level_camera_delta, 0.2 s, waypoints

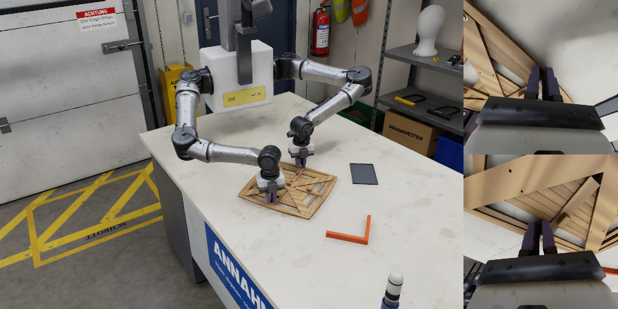R 91 870 1146, 1 100 0, 99 -1 15, 10. L 236 870 1372, 0 100 0, 99 0 14, 10. Base. Camera 896, -3 51 86, 100 6 0

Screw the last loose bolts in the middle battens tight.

R492499496500436500500 L492500496500435500500 B500500500
